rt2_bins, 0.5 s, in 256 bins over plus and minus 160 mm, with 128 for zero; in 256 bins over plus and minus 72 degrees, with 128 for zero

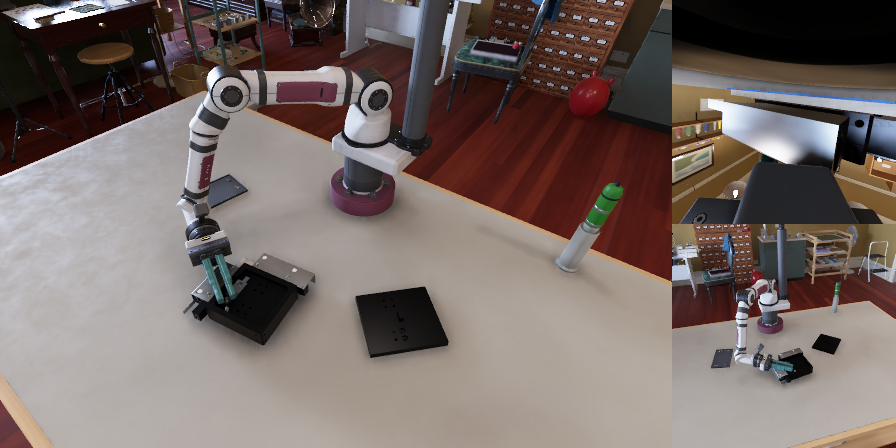R 462 -2 56, 44 89 -13, -90 44 -1, 11. Camera 693 424 652, -59 -43 -68, -60 80 1

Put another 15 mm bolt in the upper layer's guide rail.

0 127 126 141 127 129 128 197
